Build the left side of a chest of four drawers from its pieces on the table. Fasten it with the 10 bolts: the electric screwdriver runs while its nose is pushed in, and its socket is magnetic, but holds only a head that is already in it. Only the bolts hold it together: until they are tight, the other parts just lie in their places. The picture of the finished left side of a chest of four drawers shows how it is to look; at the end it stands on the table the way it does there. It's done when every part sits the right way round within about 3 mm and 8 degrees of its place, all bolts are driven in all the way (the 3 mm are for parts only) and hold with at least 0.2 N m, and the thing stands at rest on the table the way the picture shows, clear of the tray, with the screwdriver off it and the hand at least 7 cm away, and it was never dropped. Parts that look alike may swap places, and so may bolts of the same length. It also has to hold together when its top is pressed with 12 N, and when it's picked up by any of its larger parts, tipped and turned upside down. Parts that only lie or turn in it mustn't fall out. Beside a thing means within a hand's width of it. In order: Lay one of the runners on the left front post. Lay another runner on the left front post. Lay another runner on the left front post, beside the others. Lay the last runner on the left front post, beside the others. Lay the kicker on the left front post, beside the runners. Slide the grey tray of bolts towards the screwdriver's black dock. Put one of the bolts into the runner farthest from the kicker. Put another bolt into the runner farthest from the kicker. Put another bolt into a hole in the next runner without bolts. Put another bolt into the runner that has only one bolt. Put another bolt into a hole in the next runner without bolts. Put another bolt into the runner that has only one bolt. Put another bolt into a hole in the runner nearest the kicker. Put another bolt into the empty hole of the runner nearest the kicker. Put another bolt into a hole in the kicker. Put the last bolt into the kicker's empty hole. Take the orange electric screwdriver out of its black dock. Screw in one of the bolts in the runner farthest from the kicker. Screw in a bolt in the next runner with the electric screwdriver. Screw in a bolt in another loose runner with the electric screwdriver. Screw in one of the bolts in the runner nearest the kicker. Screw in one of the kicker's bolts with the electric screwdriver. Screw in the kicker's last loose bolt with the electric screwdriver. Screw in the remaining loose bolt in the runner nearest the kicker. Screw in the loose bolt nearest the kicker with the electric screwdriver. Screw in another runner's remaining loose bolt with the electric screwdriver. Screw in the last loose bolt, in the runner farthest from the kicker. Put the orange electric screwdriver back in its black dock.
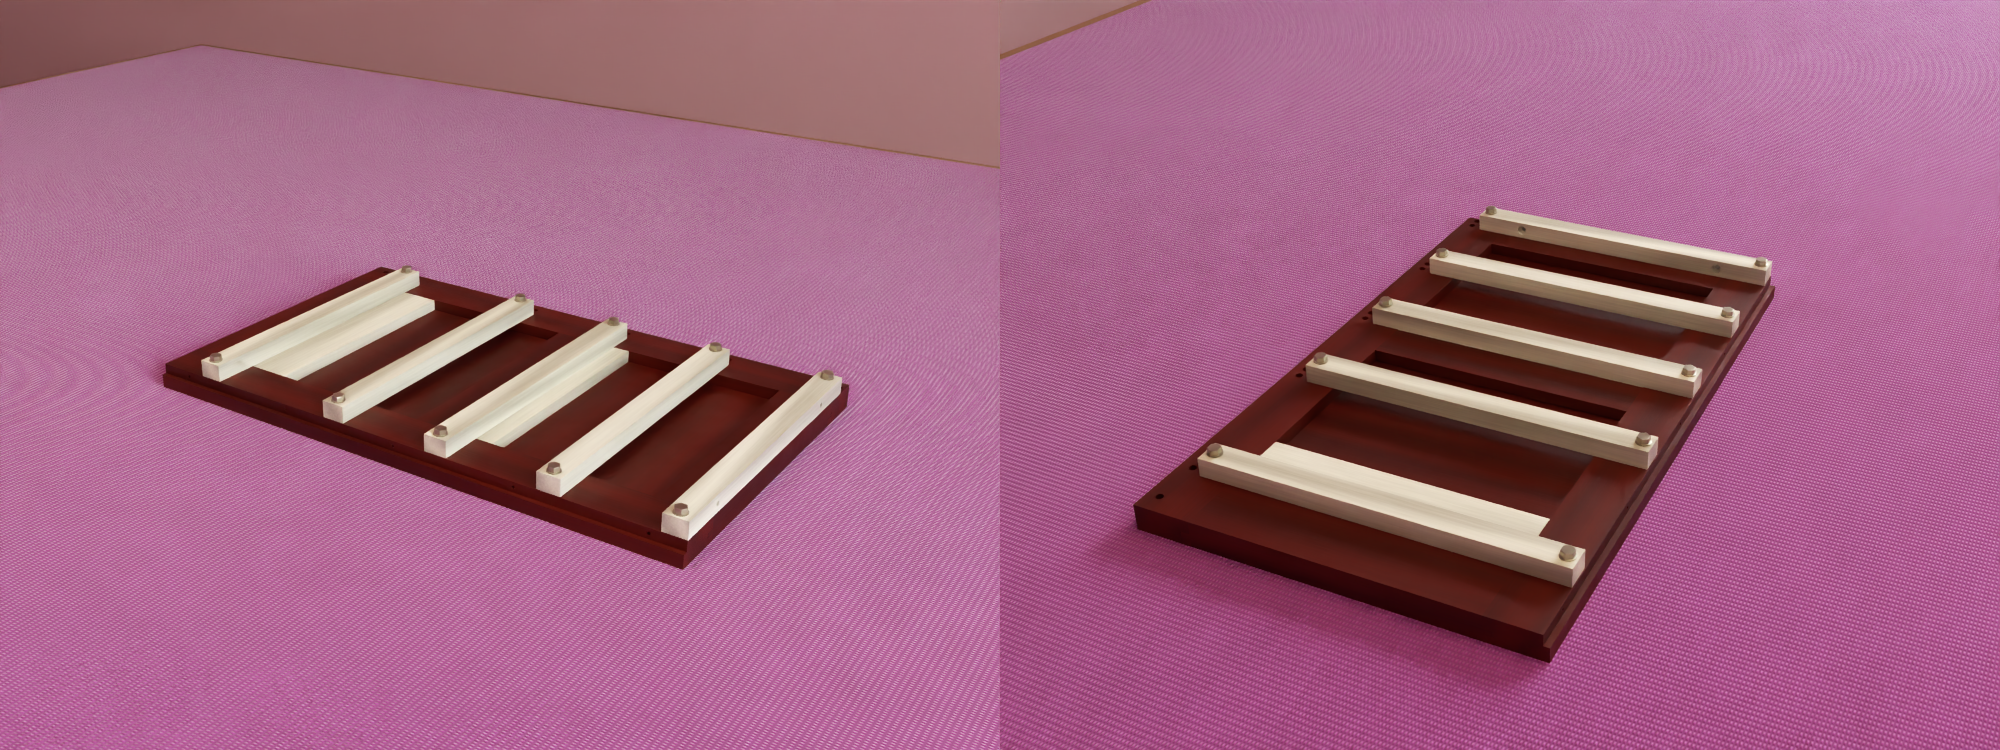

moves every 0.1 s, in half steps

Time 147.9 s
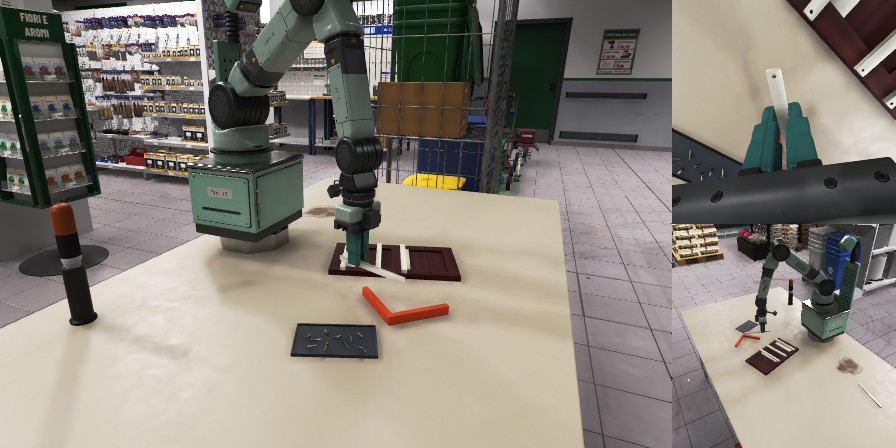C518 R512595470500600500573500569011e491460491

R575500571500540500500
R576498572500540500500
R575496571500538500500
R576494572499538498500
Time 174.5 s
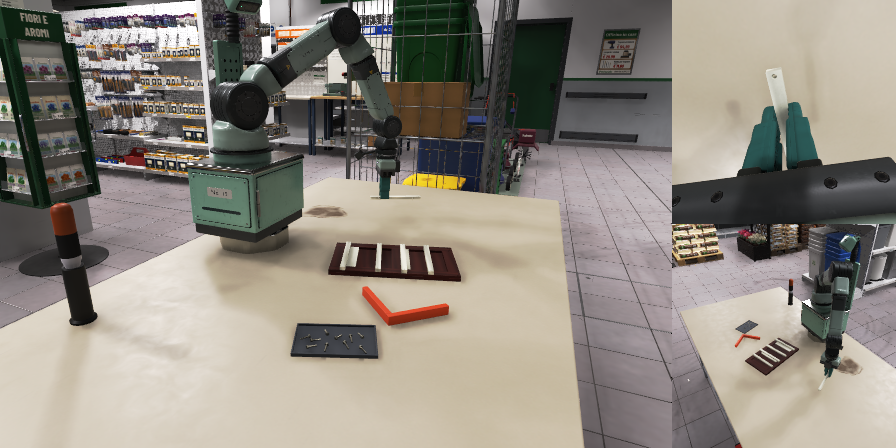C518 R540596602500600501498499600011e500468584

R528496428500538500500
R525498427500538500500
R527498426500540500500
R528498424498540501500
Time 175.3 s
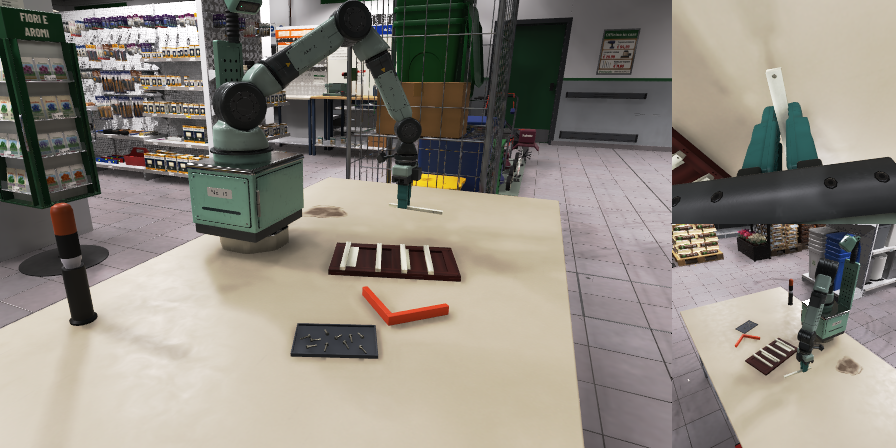C518 R552595571500600500553500585011e507467570

R527498426500538500500
R529496426500538500500
R527496426500538500500
R527496426500540500500
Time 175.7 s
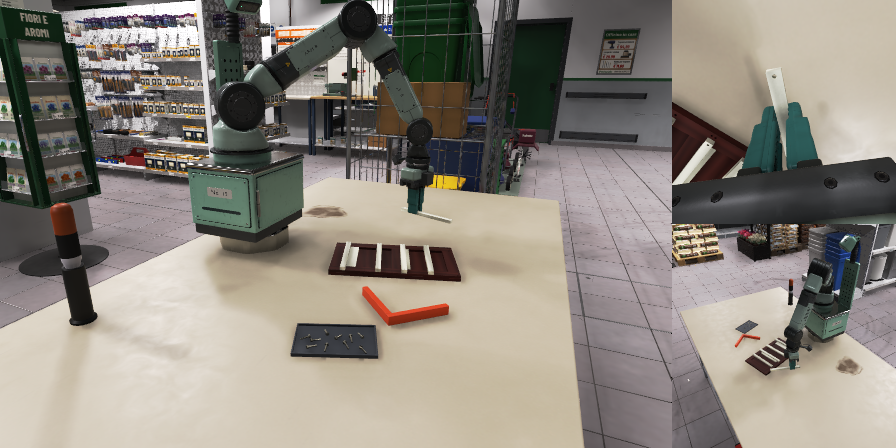C518 R557594557500600500572500569011e511468563

R525498427500540500500
R526498424500540500500
R527500426500538500500
R529502426500538500500
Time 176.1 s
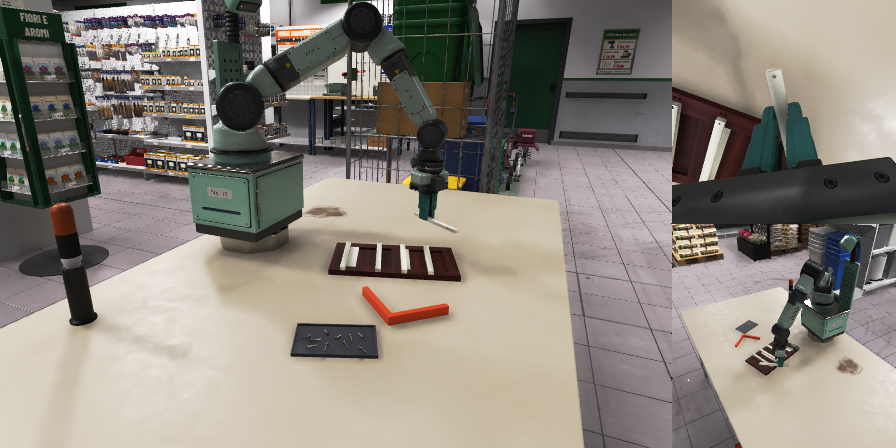C518 R563594540500600500590500543011e514470556

R529500426500540500500
R528500428499540498500
R525504427497540499500
R526510431500538500500
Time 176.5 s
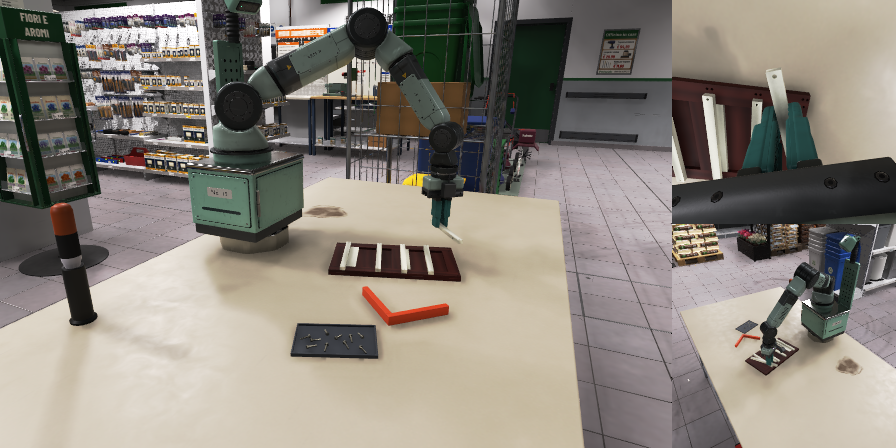C518 R568594524500600500599500515011e518475549

R528516428500540500500
R524528438500536500500
R518544450500530500500
R512552467499520498500
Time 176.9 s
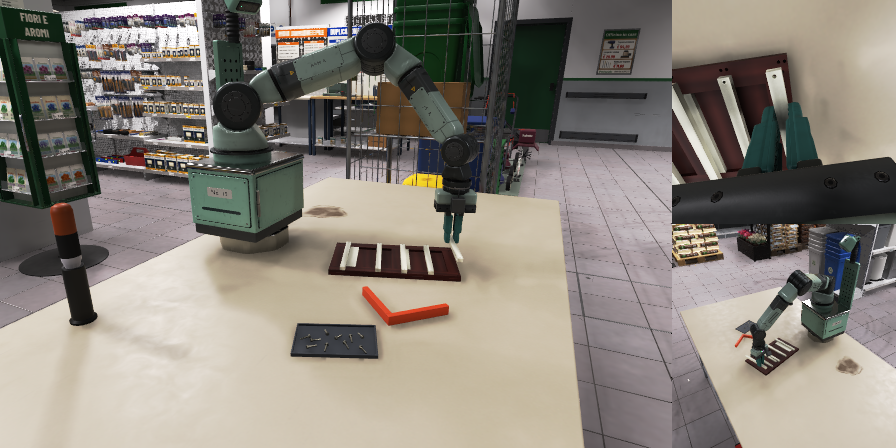C518 R573601512499600501600501491011e523484543

R506544486499510498500
R503528495
R500514500
hold
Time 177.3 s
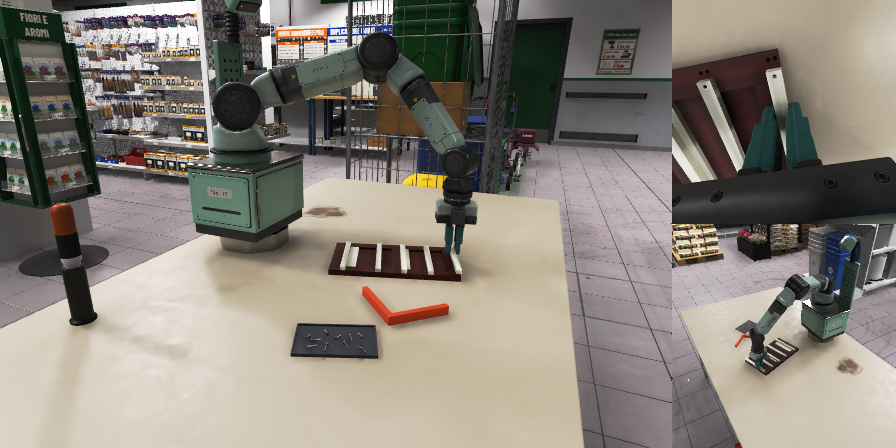C518 R573607511500600500599500488011e525489541

hold
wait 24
R498504501
R497506499
R497506499
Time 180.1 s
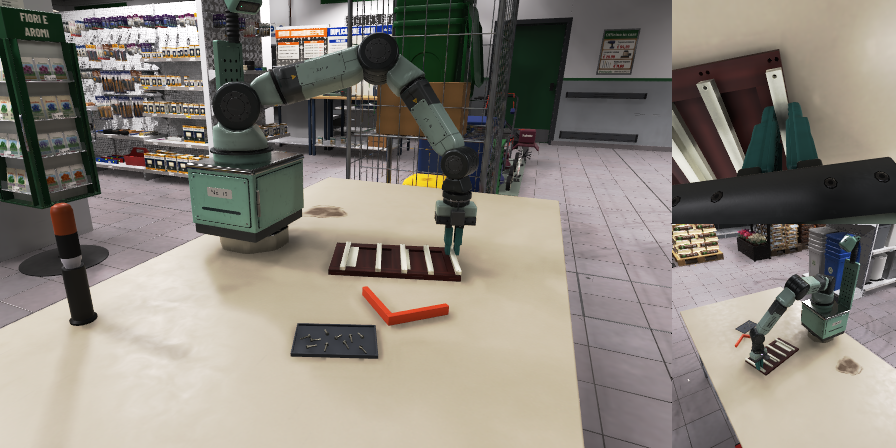C518 R573607511500600500599500488011e525490541

R500504500
R501504502
R500504500
R500504500
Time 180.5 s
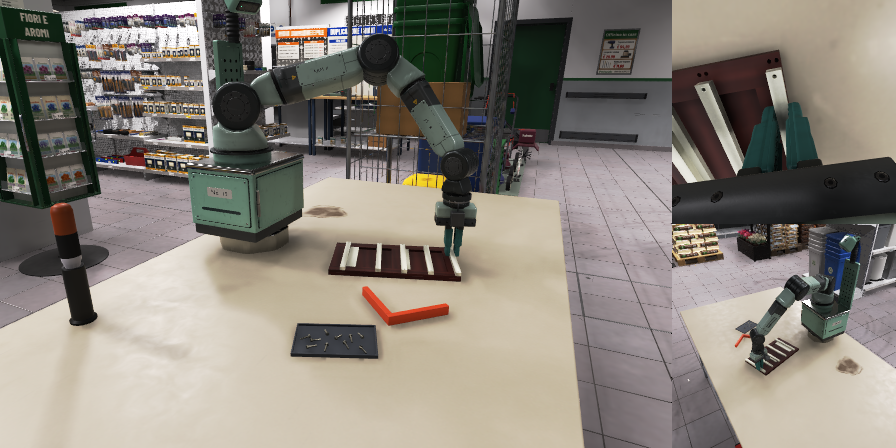C518 R573608511500600500599500488011e525490541

hold
hold
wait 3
R500502500501500502500
hold
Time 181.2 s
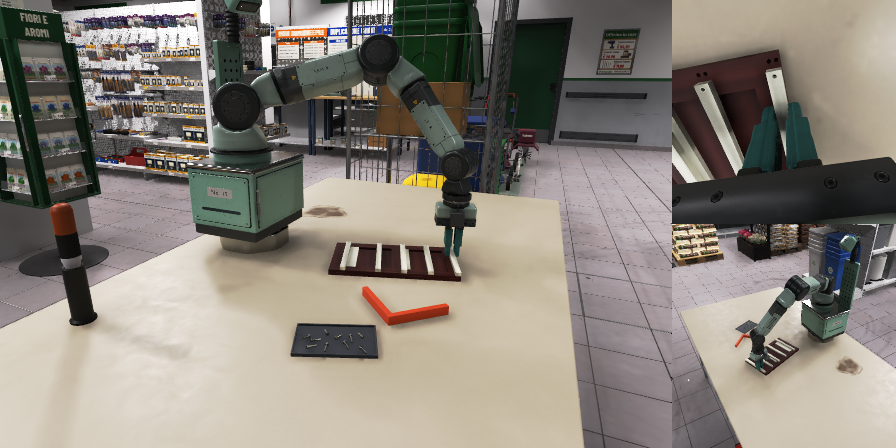C518 R573608511500600500599500488011e525491541

hold
hold
hold
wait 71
R498502501500500500514
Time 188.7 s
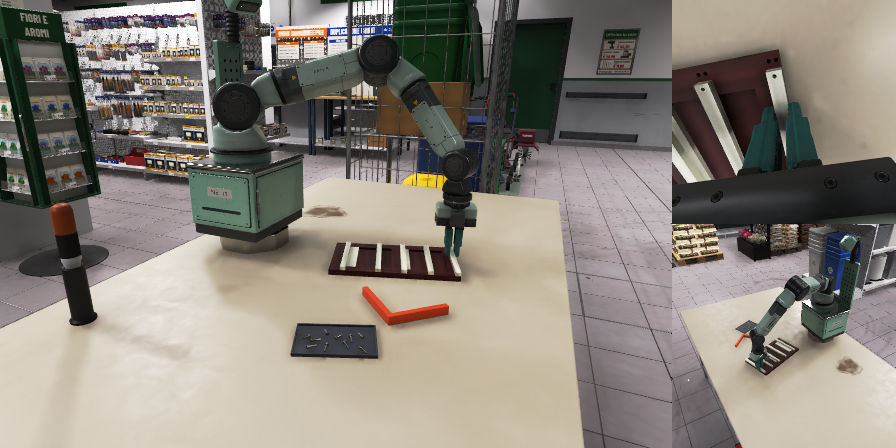C518 R573608511500600500599500488011e525491541

R498502501500500500511
hold
hold
R502498499500500500540
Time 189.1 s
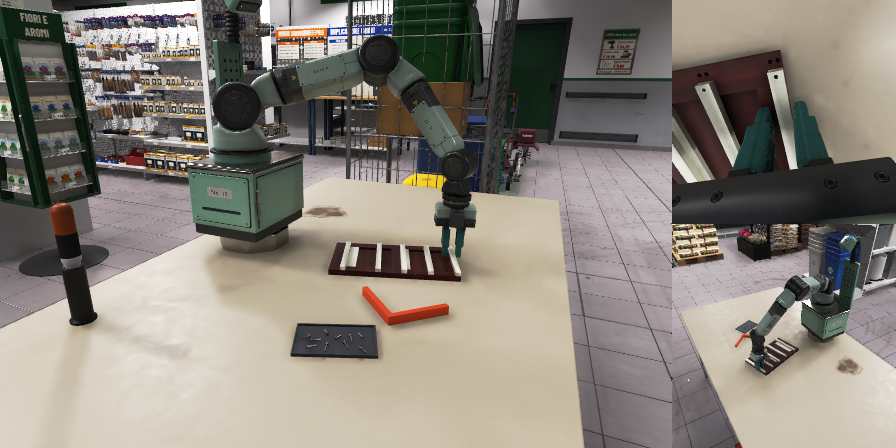C518 R573609511499600500599501488022e525491541

R501480497500500500540
R498456492500500500540
R479438473500498500540
R454432449500498500540e475434481
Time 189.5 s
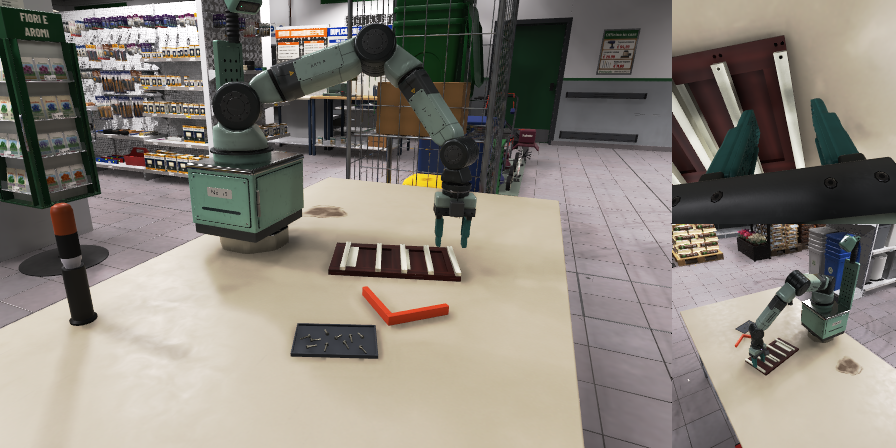C518 R570599507500600500599500489060e523485540

R438438430500496500540
R431452423500494500527
R428464418500492500500
R425474417500490500500
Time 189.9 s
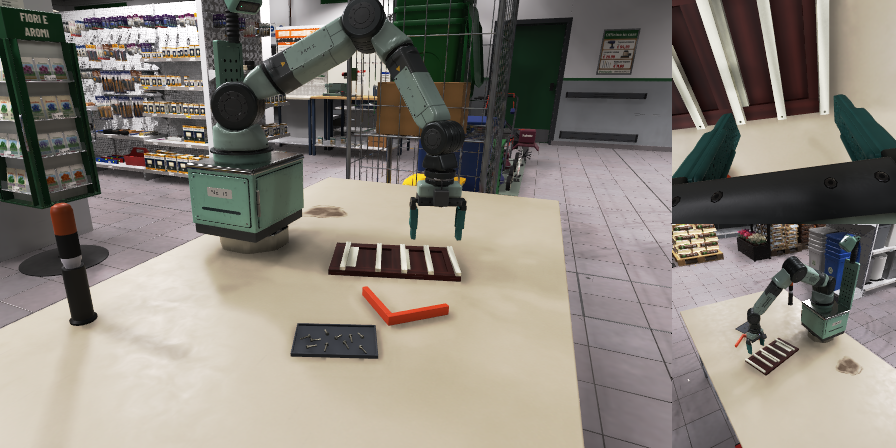C518 R557590493500600500600500493094e517471531

R428480418501488502500
R428482420501488502500
R427480416500488500500
R430480417500486500500
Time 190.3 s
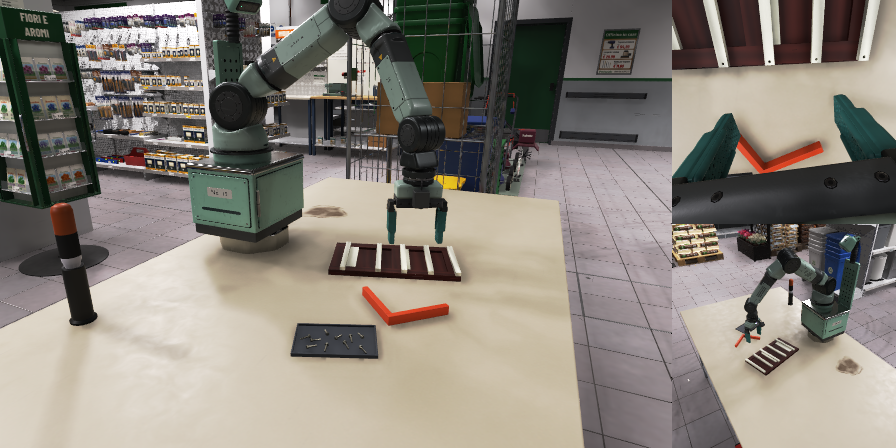C518 R540585474501600500600499503094e510465518

R428478412500486500500
R426478414500488500500
R424478413500488500500
R428480418501488502500
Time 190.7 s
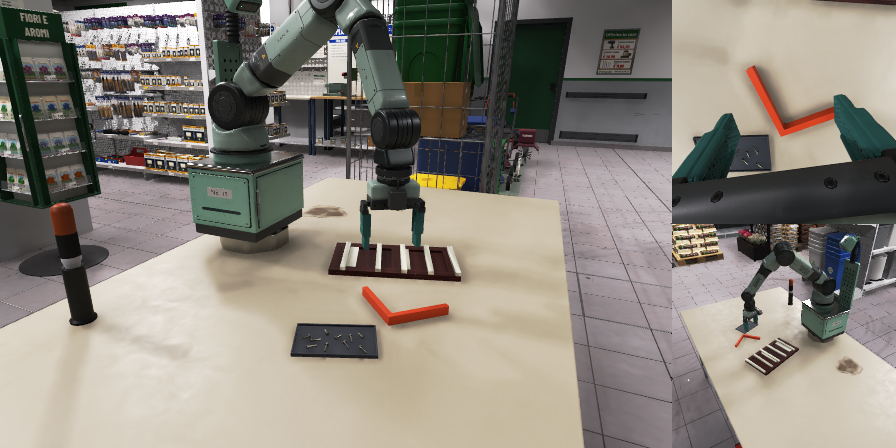C518 R525581456501600500599499513094e501460504

R429478416500490500500
R428478414500492500500e463496451
R428478414500492500500
R428476414500494500500
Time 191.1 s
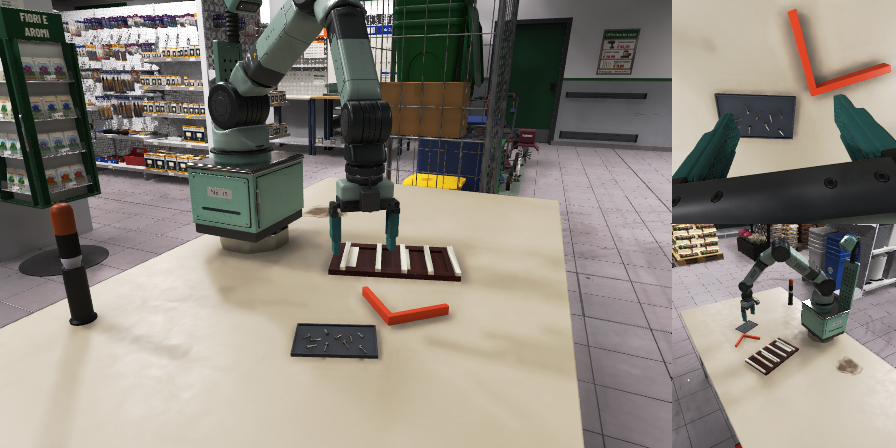C518 R510576438501600500598499519094e492459493

R437478428500496500500
R448484443
R470492465
hold
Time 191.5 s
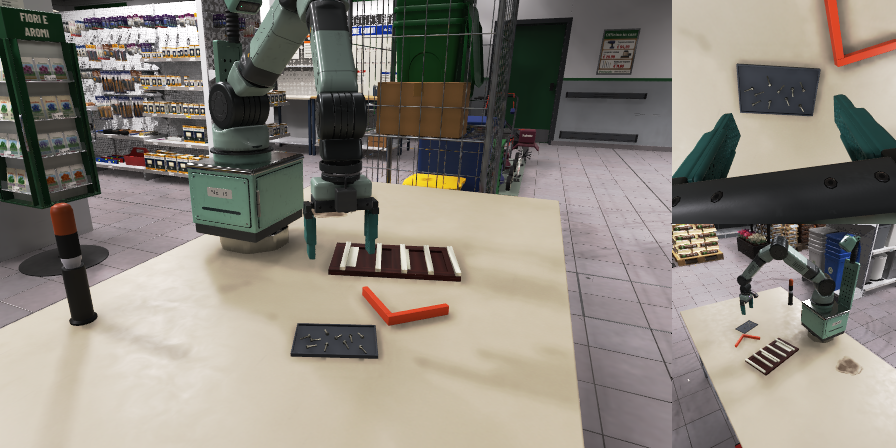C518 R501573427501600501598499520094e486460486

R499500498
hold
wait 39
R500500500500500500460
R489514499500502500460
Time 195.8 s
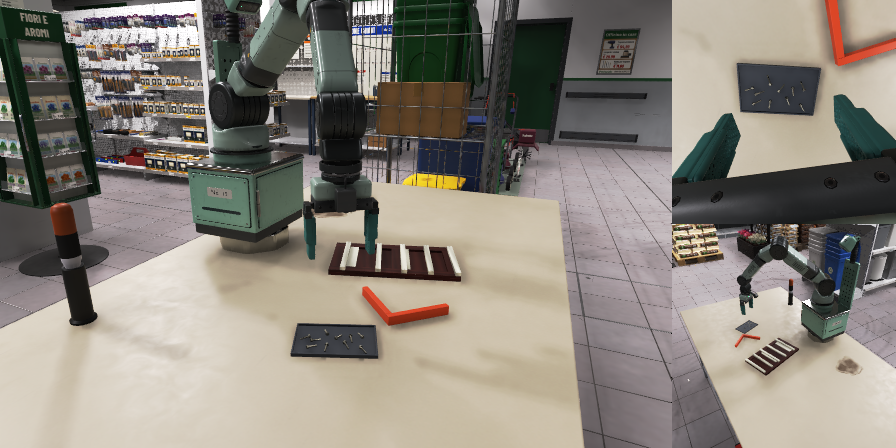C518 R501573427501600500598499520094e486460486

R476536497500506500460
R461560498500512500460
R449578497498518501460
R440590496500524500460
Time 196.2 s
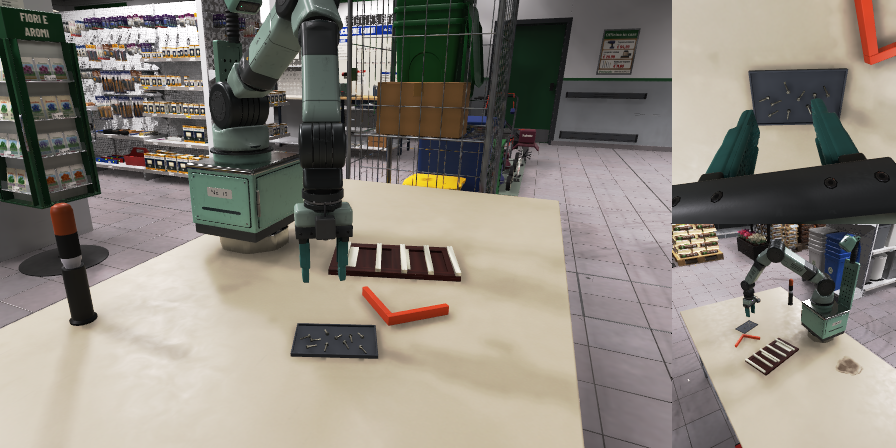C518 R493585427500600500599500512053e485465480

R441594494500526500461
R446592496500520500500
R455586498500514500500
R470566499500508500500
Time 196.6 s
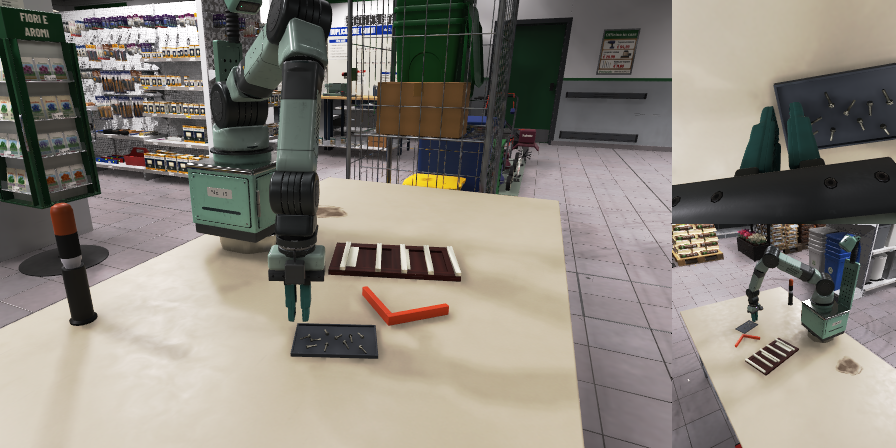C518 R481606426500600501600500496014e481476469

R487542500
R496524501
R498516501
R500508500
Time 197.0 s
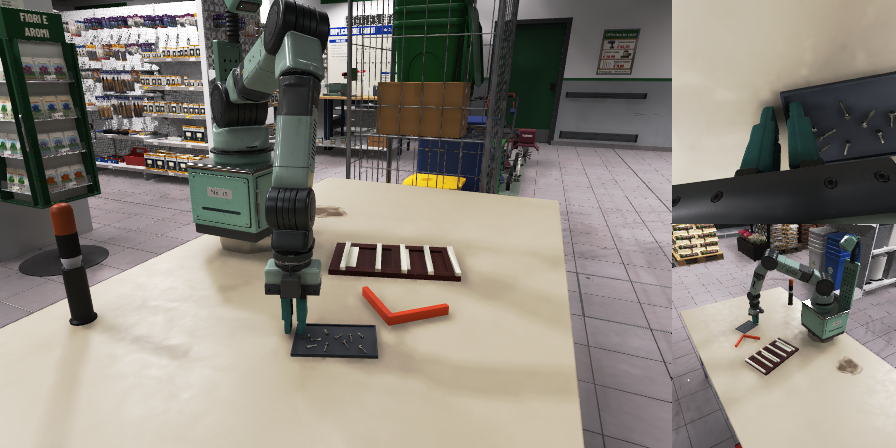C518 R480611426500600500600500496014e480481466

hold
hold
R500500500500500500486
hold
hold
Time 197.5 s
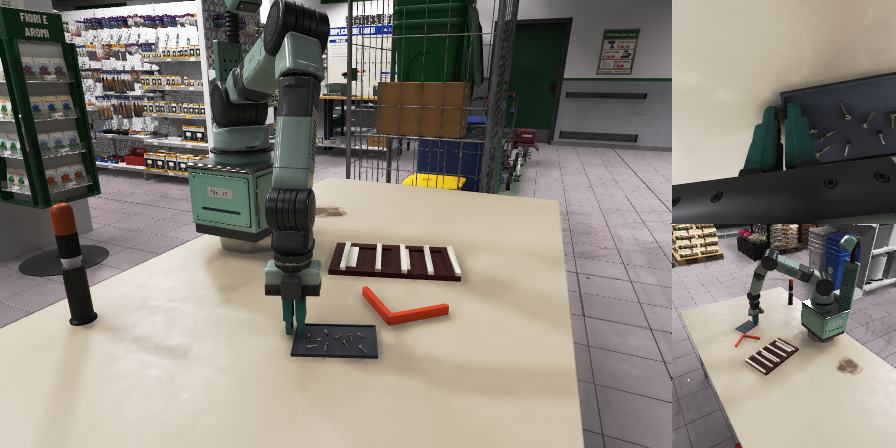C518 R480611426501600500600499496003e480481466

R498500501
hold
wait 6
R492500502
R489500506
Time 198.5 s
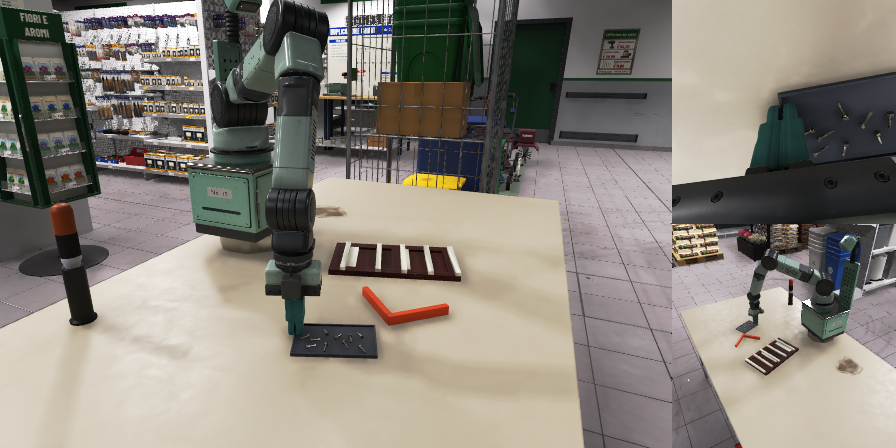C518 R480611426501600500600499496003e480481466

R482502510
R476502512
R468502517
R466502517
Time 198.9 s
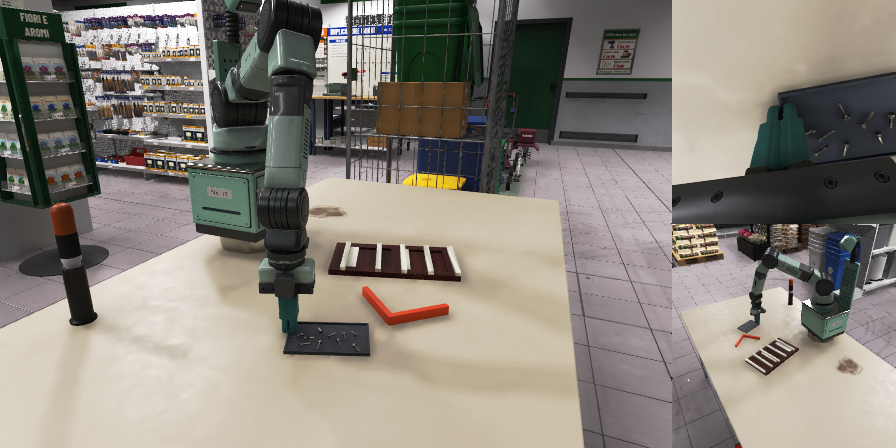C518 R477611428502600499600498496003e477479465

R461502521501500502500
R459500522
R462500520
R461500521
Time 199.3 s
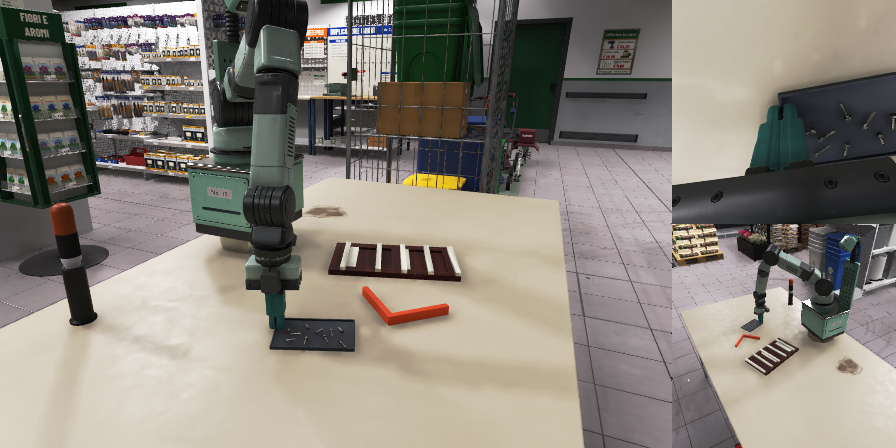C518 R470611431502600499600498495003e472477463

R462500520
R466500519
R470500518
R475500514
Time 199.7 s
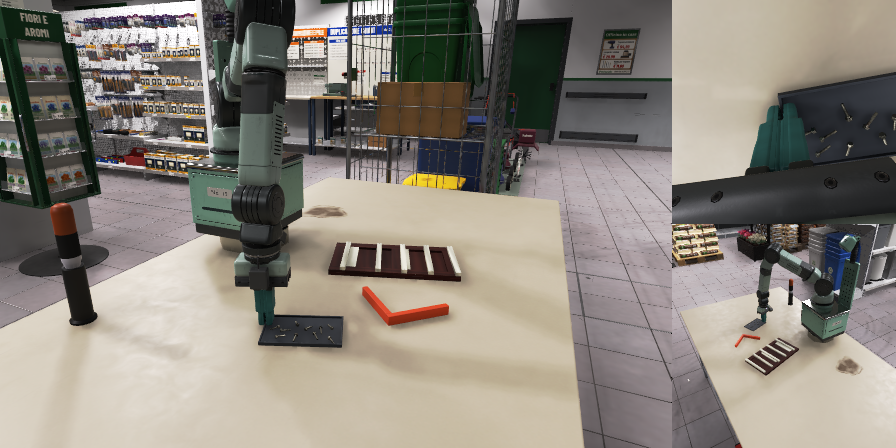C518 R465611434501600499600498495003e467475462

R478500511
R484500509
hold
R493500504
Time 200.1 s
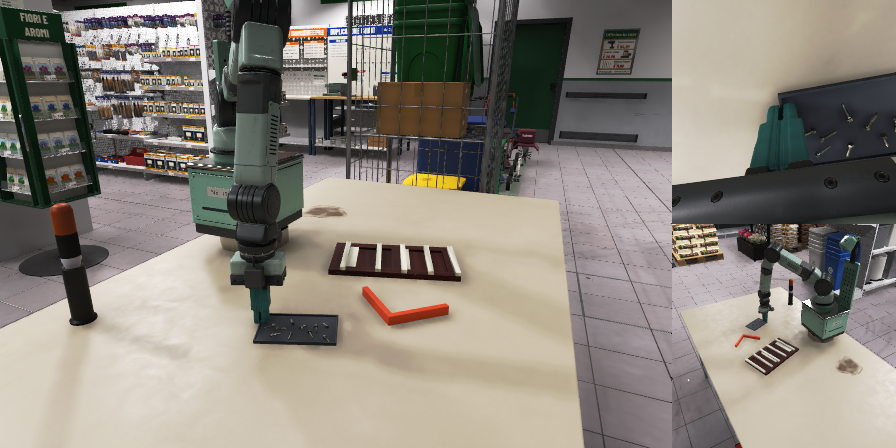C518 R463611436501600499600499496003e465475462

hold
hold
hold
hold
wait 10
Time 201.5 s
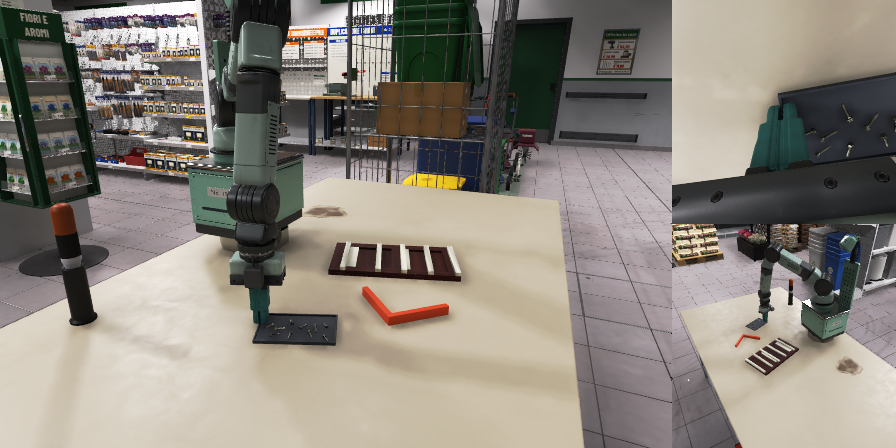C518 R463611436501600499600499496003e465475462

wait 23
R499500503503500501514
R499500503503500501511
hold
hold
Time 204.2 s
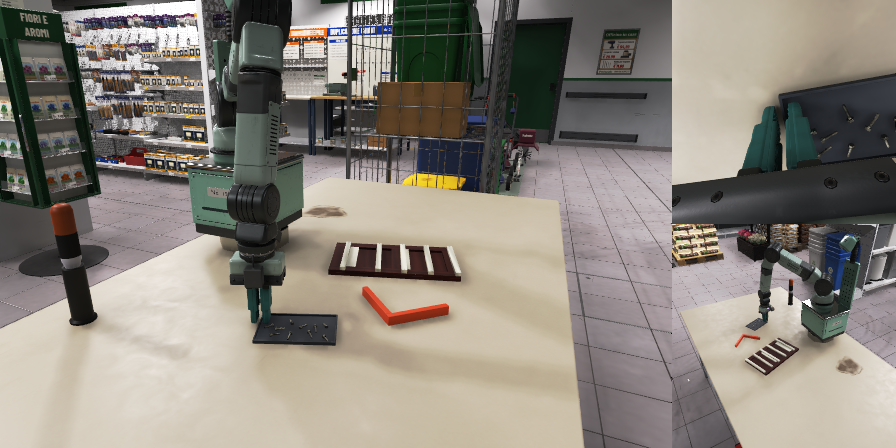C518 R462611436500600500600500496014e465475462

hold
R499500498500500500500
R501490497500500500540
R505466496502498499540
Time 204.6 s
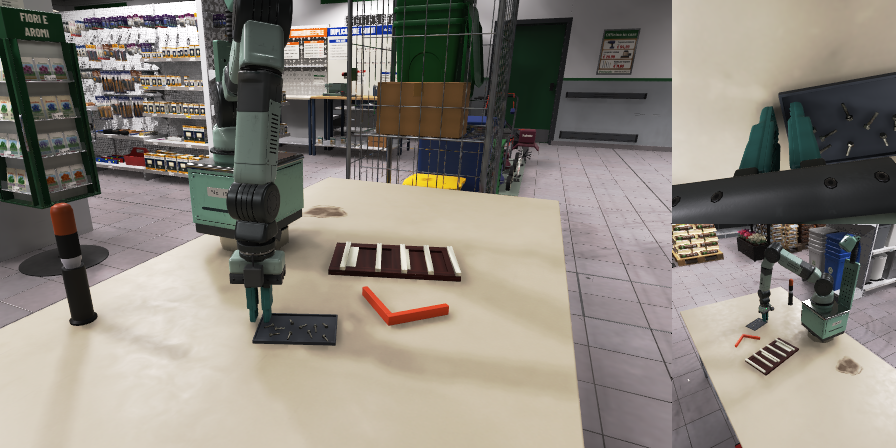C518 R462610436500600500600500496015e466474462

R513442496504492501540
R525424494513480500540
R534418493517472501540
R539416492520468502536e536472541
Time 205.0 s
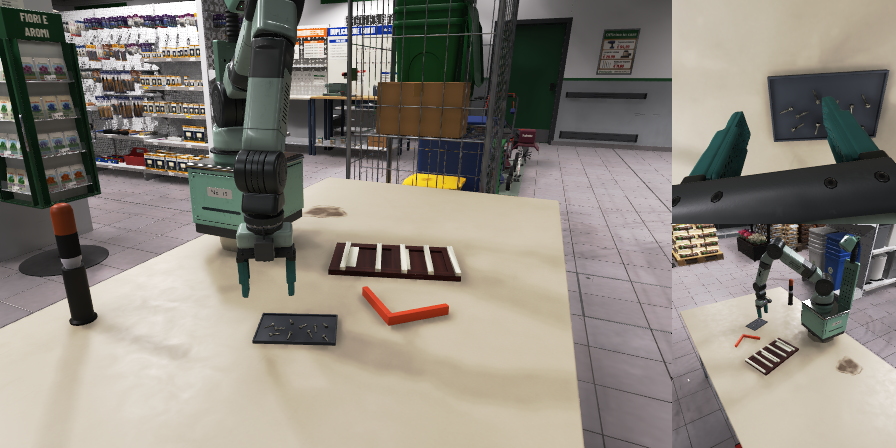C518 R468594434499600509599500511080e471466470

R543418489522468503500
R546420485523466505500
R541428485518470505500
R536440487512480505500
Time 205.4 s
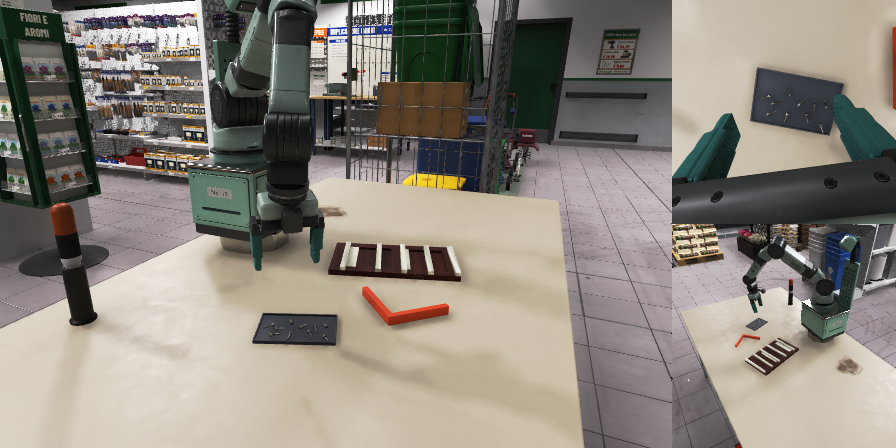C518 R477577431493597522594499533094e476463476

R526454490508488504500
R515478495
hold
hold
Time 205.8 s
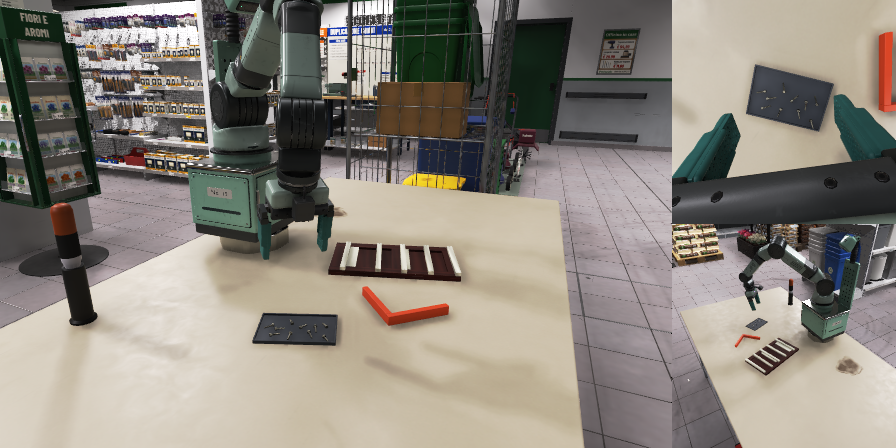C518 R480573431491597524593500536094e478462477

hold
hold
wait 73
R500510500502500499460
R499530498502500499460
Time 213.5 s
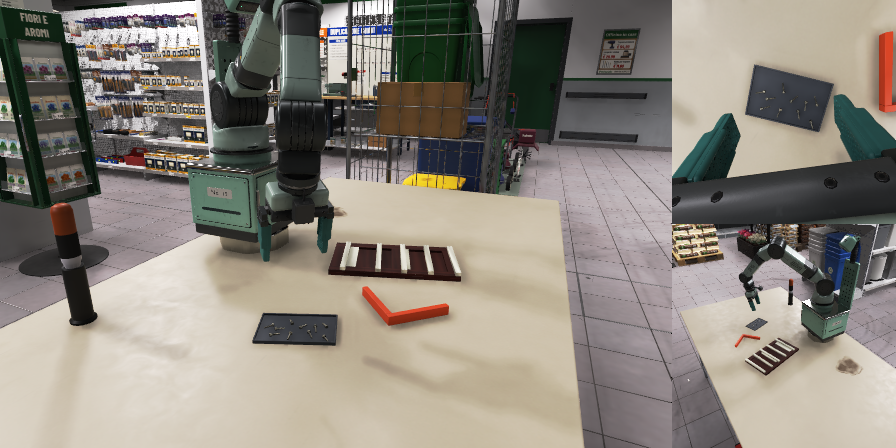C518 R480574431491597524593500536094e478463477

R497546499507500502460
R496552499519502507460
R496552501529502512460
R497550503534502514469
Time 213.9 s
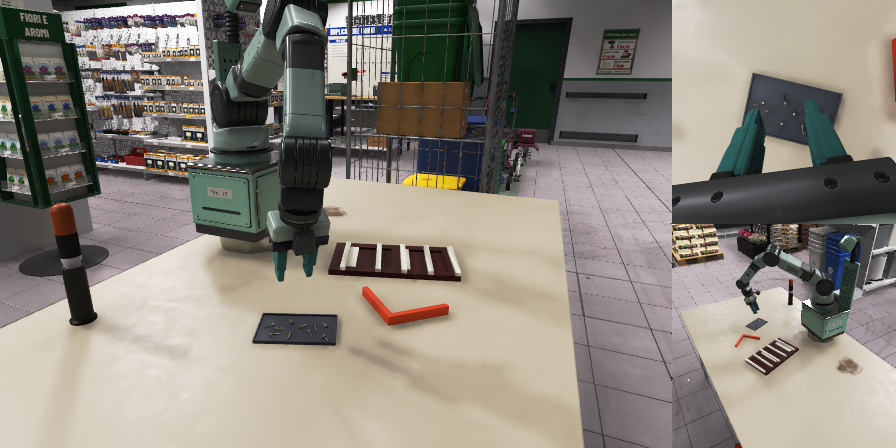C518 R479585431486591539594499535034e480474469

R497550503536504514500
R494550502538504513500
R494552502538504515500
R497548503538504513500
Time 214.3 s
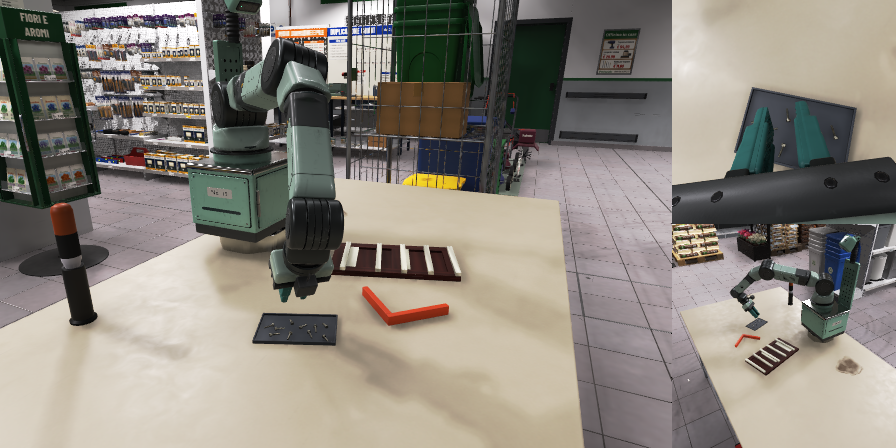C518 R478596431479575562594500533024e480498459

R497548503533504511500
R497548503523502507500
R498538501512500505500
R500520500
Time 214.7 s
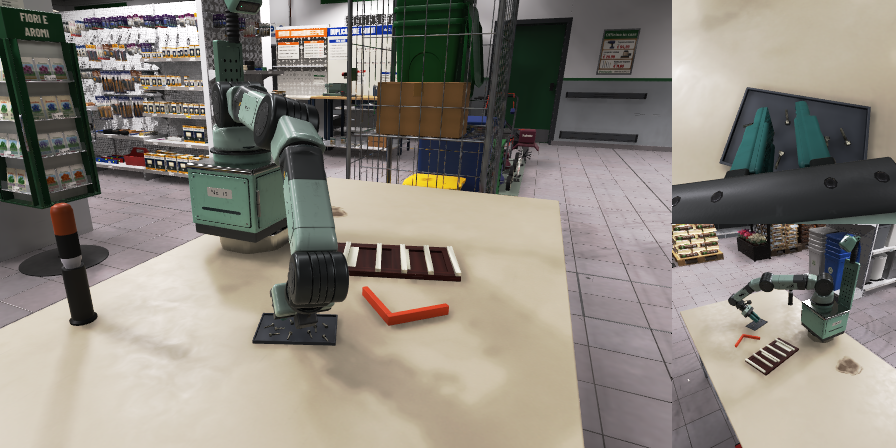C518 R478604431476564573595500532024e476521455

hold
R500500500
hold
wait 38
R498506507500500500490
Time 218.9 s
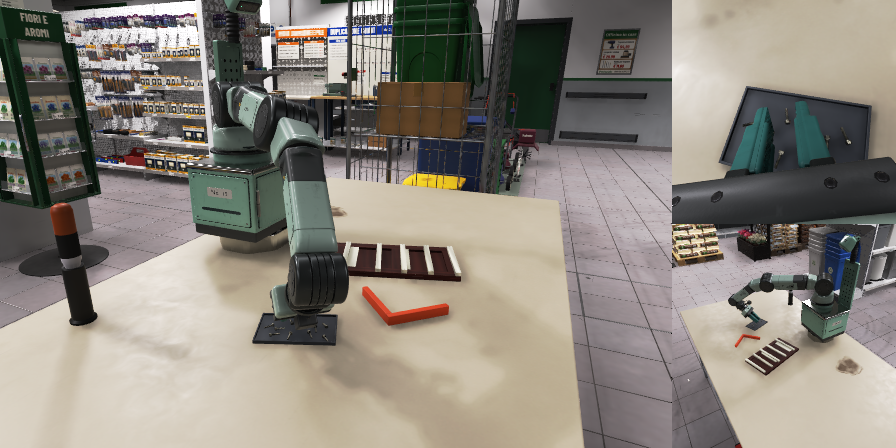C518 R478604431476564573595500532024e475522455

R495512518
R494516521
R495514512
R499510503
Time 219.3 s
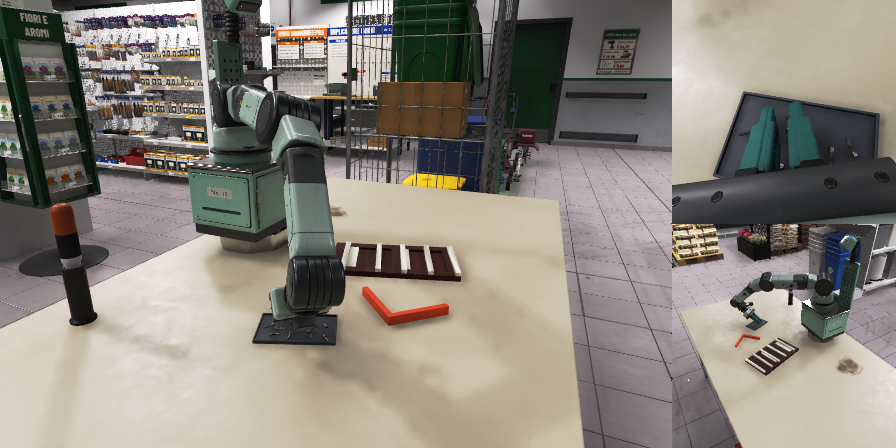C518 R477607434476564573595500532014e477520456

R500510500
R500508500
R500506500
hold
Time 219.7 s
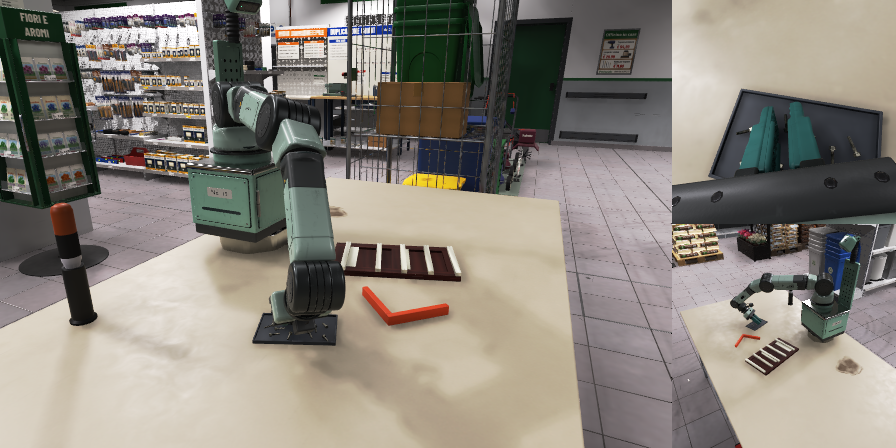C518 R477609434476564573595500532014e476522456

hold
R500502500500500500486
hold
hold
hold
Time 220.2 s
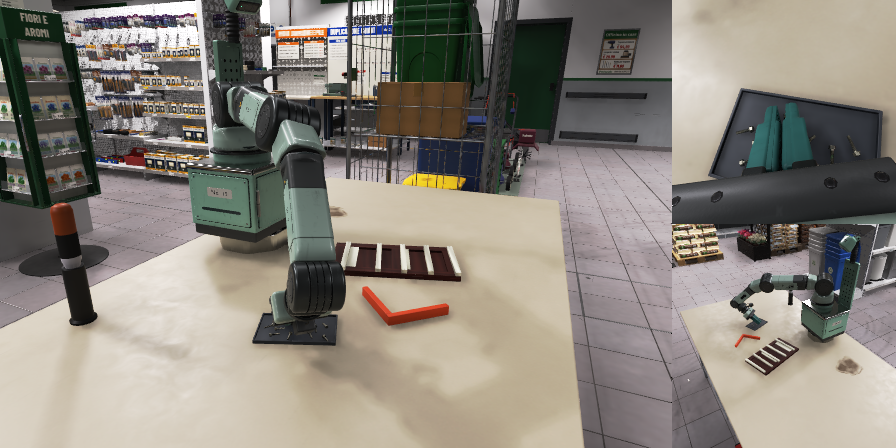C518 R477609434476564573595500532006e476522456

hold
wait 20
R500500500
R503480501497502499500
R508456506493504498500
